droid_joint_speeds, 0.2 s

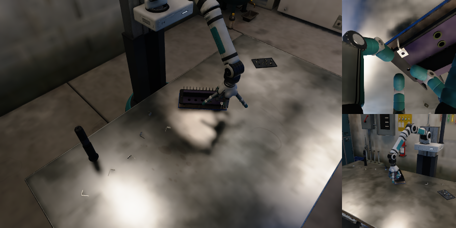R joints 10 66 69 6 52 -144, 682 -86 65, -10 9 -99, -65 75 14, 35, tips 0 -25 132, 112 -36 129, 15 21 133, -15 21 133, -113 -36 129. Torso joints 755. Base. Camera 1099 -891 973, -47 45 -76, 70 71 -1

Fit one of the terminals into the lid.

[0.02, 0.03, 0.03, 0.02, -0.06, 0.09, 0.81, 0.000, 0.011, -0.005, 0.000, 0.000, 0.000, -0.005, -0.006, -0.007, 0.008, -0.011, -0.007, 0.015, 0.002, 0.011, 0.000, 0.000, 0.000, 0.00]
